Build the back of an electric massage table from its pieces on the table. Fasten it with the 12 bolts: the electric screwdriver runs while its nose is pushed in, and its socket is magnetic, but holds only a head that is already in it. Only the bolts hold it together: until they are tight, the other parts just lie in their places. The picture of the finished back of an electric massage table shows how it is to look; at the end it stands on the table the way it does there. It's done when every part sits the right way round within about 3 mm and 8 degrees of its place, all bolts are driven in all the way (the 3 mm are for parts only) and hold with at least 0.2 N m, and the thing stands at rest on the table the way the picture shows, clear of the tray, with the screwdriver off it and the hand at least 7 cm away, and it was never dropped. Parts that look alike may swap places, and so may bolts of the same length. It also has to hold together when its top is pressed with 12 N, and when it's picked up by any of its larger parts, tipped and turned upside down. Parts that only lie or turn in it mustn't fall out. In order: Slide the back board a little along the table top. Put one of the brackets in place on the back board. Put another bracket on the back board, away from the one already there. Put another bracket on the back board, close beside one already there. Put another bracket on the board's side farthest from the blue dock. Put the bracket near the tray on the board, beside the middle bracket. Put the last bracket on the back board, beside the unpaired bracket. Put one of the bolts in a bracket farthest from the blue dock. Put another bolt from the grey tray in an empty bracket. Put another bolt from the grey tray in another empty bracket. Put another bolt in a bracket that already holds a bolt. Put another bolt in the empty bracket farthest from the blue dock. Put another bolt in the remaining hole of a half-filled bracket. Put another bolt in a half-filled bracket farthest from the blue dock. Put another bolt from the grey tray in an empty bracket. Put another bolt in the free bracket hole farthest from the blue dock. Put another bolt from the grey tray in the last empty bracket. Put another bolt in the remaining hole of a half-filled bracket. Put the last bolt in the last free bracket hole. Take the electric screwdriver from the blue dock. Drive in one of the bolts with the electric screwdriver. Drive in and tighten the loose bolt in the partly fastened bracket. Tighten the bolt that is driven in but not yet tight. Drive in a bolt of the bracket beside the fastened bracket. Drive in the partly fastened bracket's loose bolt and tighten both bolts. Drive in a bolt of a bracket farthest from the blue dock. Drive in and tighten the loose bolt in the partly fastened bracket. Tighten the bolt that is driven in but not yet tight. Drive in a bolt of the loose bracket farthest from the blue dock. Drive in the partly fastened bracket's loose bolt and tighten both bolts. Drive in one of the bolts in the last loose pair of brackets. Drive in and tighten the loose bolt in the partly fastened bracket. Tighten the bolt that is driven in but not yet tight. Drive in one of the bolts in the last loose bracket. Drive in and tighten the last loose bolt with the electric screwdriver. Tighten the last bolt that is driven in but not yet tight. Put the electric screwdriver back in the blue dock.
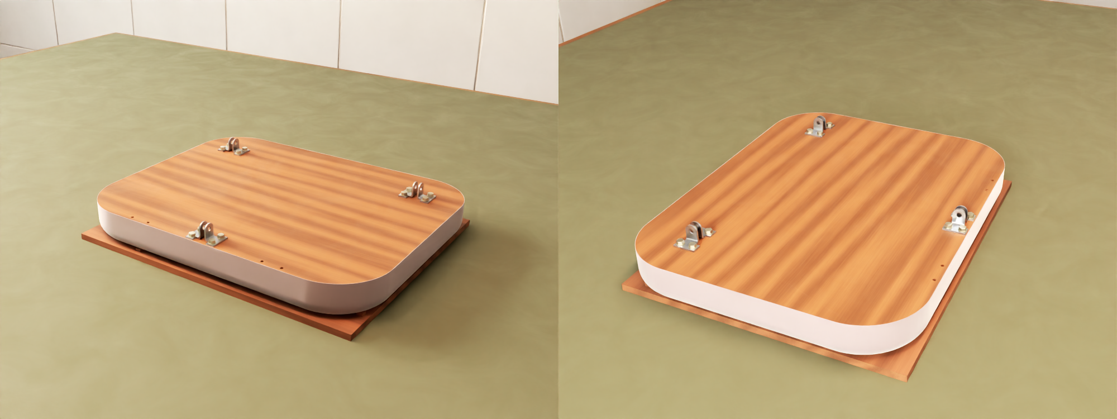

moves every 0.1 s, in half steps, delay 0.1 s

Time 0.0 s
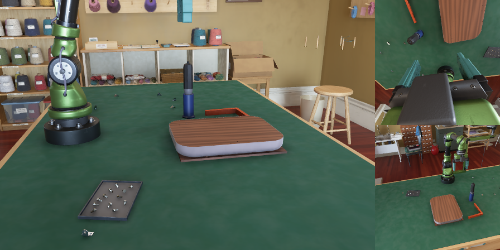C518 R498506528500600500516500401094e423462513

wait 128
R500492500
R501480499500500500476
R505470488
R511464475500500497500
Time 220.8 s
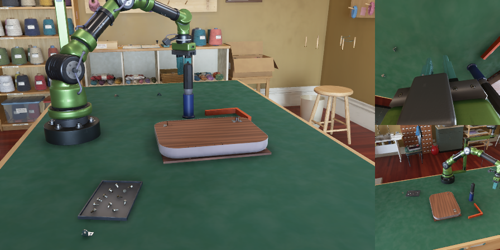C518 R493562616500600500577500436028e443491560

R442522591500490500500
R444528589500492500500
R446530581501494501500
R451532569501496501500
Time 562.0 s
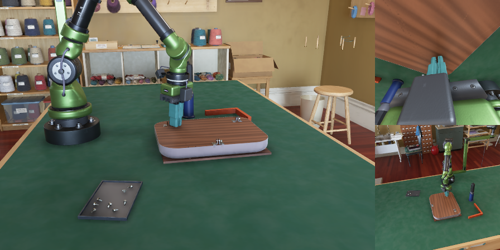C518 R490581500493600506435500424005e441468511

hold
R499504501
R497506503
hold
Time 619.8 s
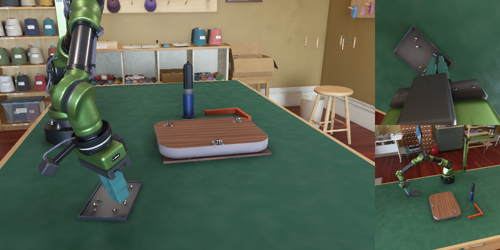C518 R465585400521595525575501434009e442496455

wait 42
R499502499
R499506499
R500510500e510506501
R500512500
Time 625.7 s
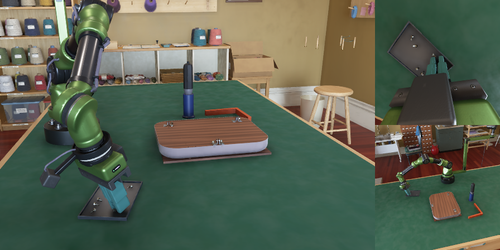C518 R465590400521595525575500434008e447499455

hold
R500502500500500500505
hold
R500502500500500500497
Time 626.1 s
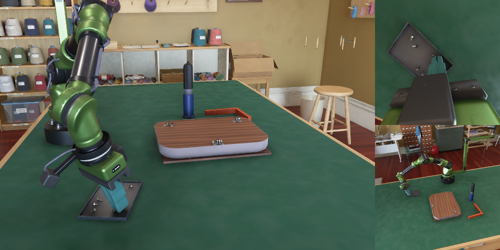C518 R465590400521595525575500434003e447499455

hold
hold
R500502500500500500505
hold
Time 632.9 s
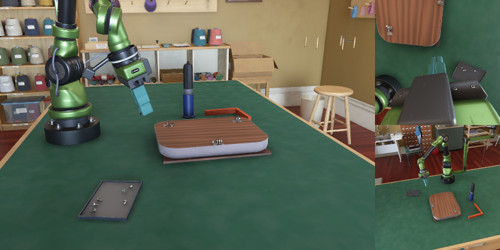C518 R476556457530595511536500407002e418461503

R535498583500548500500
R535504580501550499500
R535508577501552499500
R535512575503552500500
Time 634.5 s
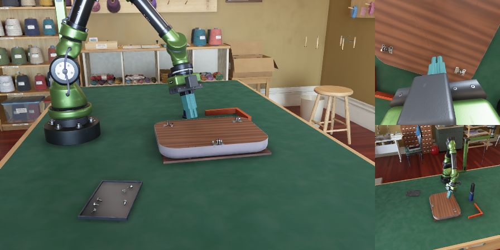C518 R503577503519595473419500442002e438467518

R501516501
R501512501
R501510501
R500506500
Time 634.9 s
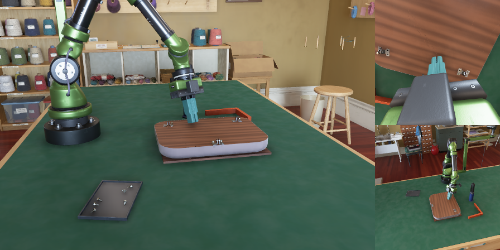C518 R504580503519595473418500443002e441468519

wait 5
R500500500500500500515
R500500500500500500512
hold
hold
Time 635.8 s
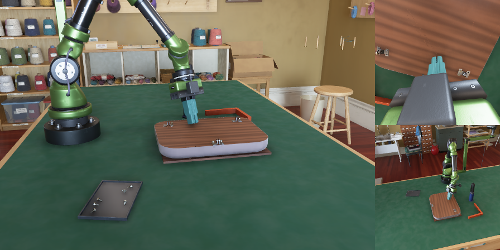C518 R504581503519595473418500443003e441468519

hold
hold
hold
hold
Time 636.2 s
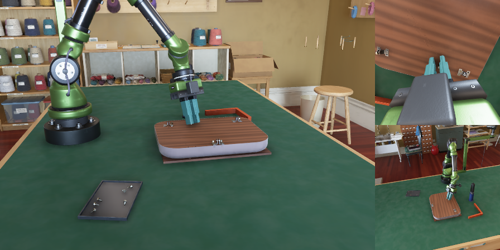C518 R504581503519595473418500443014e441468519

hold
hold
hold
hold
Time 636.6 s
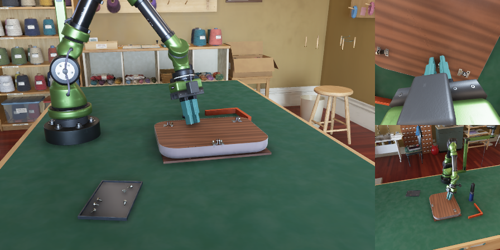C518 R504581503519595473418500443014e441468519

hold
hold
hold
hold
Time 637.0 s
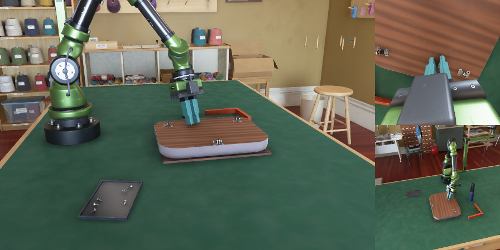C518 R504581503519595473418500443014e441468519

hold
hold
hold
hold
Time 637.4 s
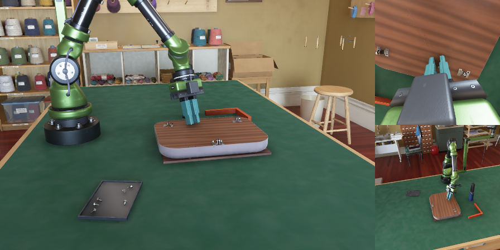C518 R504581503519595473418500443014e441468519

hold
hold
hold
hold
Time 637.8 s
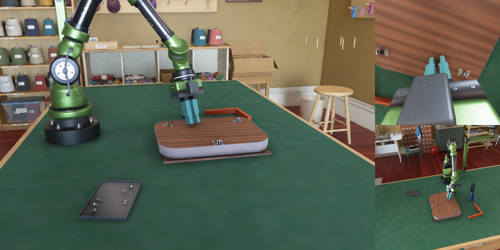C518 R504581503519595473418500443014e441468519

hold
hold
hold
hold
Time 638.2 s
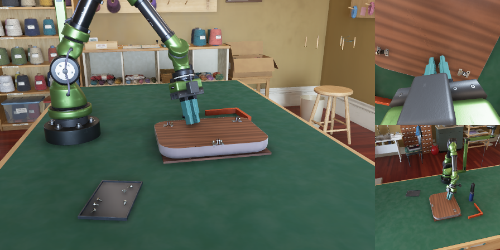C518 R504581503519595473418500443014e441468519

hold
hold
hold
hold
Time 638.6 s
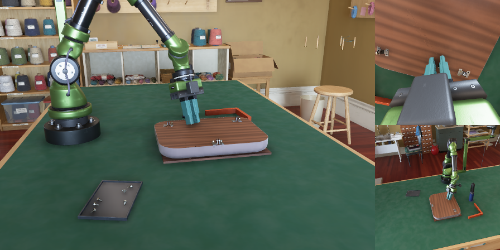C518 R504581503519595473418500443014e441468519

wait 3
R500498500
R500490500
R500482500501500501496
R501472499507500507500
R501468499518500513500
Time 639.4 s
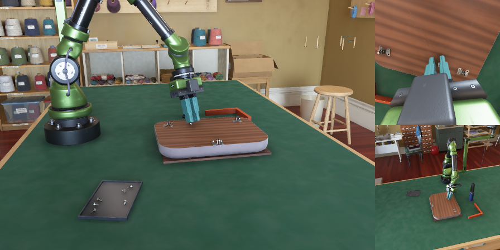C518 R504578503518595474418500443014e439467517

R503472497526502518506
R503484497529500521500
R503498497526500518500
R504506496521500513500
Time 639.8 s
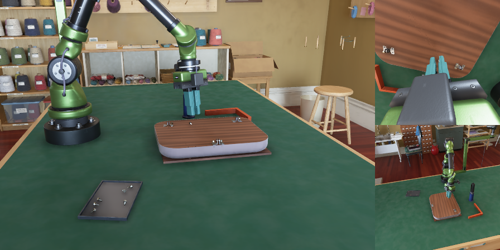C518 R504573502505600492418500443010e441468510

R503508497512500508500
hold
hold
hold
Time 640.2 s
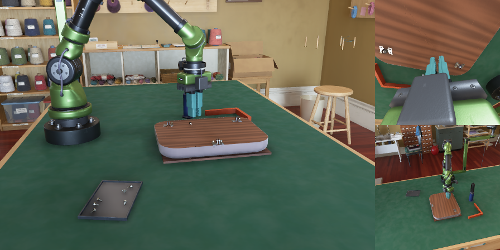C518 R505574502500600500418500443010e443469509

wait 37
R500498500
R500490500
R500484500500498500500
R497484503500492500500
R497490506500488500500
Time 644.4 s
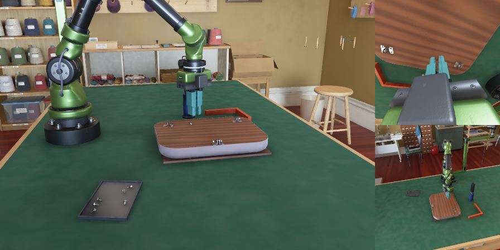C518 R504572502500600500418500442010e442468509

R496510507500486500500
R496528504500488500500
R497530503
R501522501500498500500
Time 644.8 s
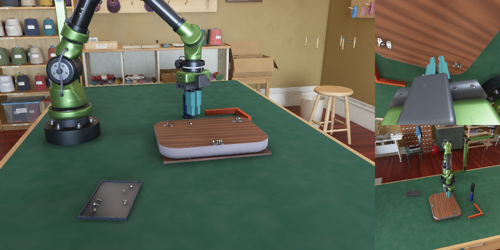C518 R504575503500600500424500435010e443469508

R501514501
hold
hold
hold
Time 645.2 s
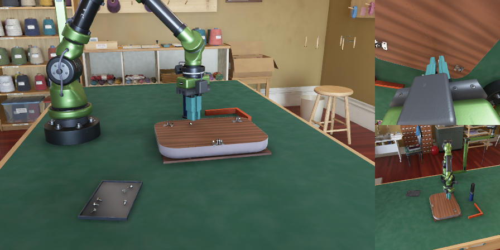C518 R504577503500600500424500435010e444470508

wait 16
R500500500500498500500
R500504500500496500500
R500508500500492500500
R500510500500490500500
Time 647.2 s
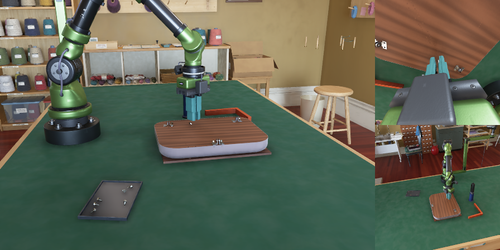C518 R504578503500600500426500432010e445470508

R500512500500490500500
R500512500500492500500
R500510500
R501508499
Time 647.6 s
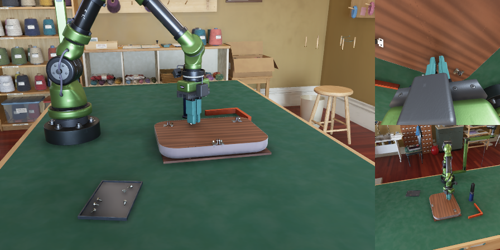C518 R504580503500600500430500428010e446471508

R501508499
R503506500
R501504501
R500504500
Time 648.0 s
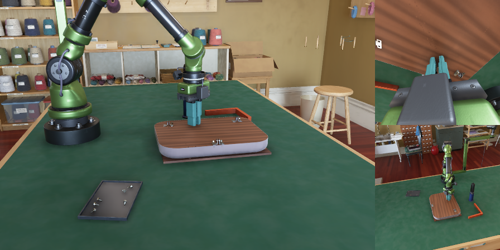C518 R504581503500600500430500428010e447471508

hold
R500502500
hold
R500500500500500500497
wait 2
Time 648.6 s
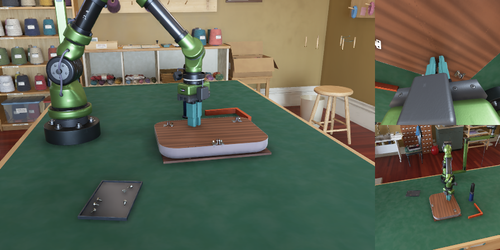C518 R504582503500600500430500428010e447471508

hold
R500500500500500500497
hold
hold
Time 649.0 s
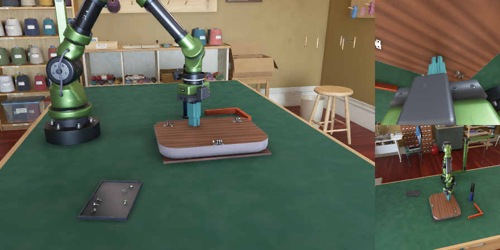C518 R504582503500600500430500428002e447471508

hold
hold
R500500500500500500505
hold
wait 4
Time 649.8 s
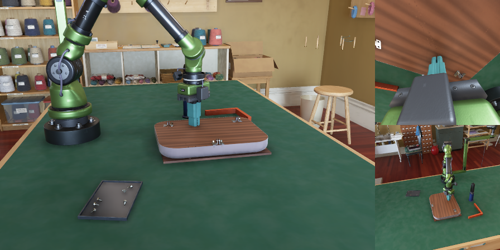C518 R504582503500600500430500428002e447471508

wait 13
R500500500500500500514
R500498500500500500512
hold
R500498500
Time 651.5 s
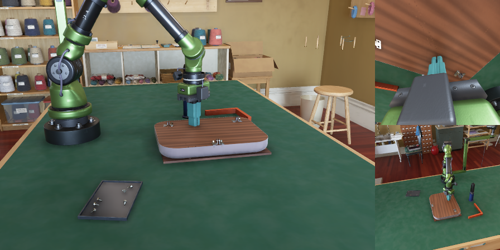C518 R504582503500600500430500428002e447471508

hold
hold
hold
hold
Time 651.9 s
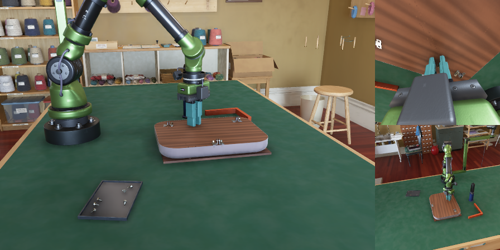C518 R504582503500600500430500428014e447471508

hold
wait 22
R500494500499500499500
R500484500496500496500
R501470501489498488500
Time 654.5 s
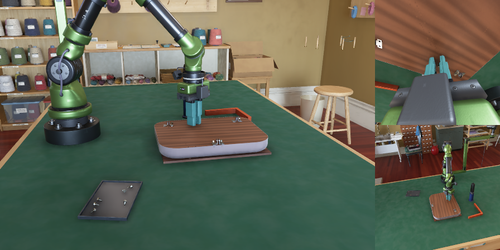C518 R504580503501600498430500428014e446470508

R503458500484500482500
R500440500475500474500
R497424500466500466500
R497420503461500460500
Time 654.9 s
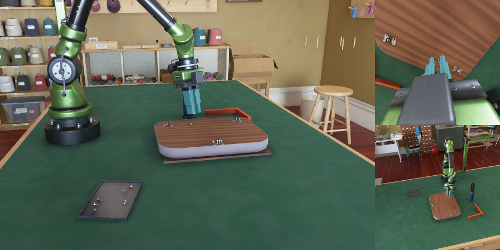C518 R504568503520596480431500428014e432464513

R497424506458500457500
R497428506457502456500
R497434503455502454500
R499442501454500453500
